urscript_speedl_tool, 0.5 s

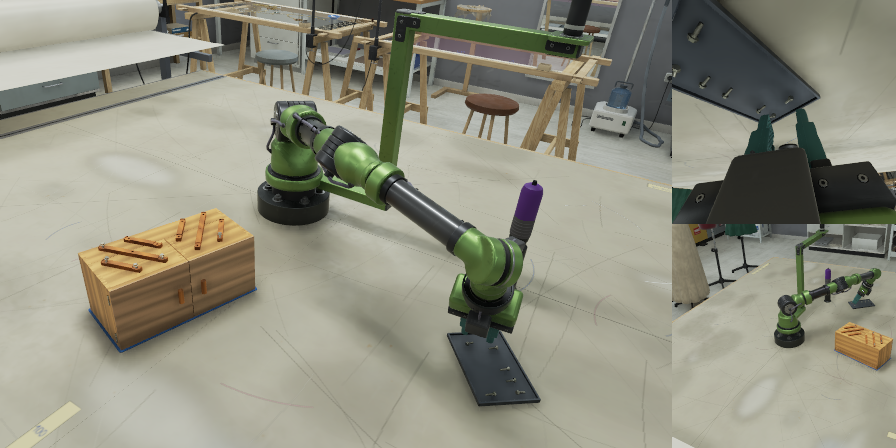R 268 547 623, 21 88 42, -90 1 43, 29. Camera 1348, 3 51 86, 100 -6 0

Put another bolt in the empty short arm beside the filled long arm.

speedl(in_tool([0.008, 0.011, 0.005, 0.54, -0.76, 0.63]), a=5)
rq_move(186)
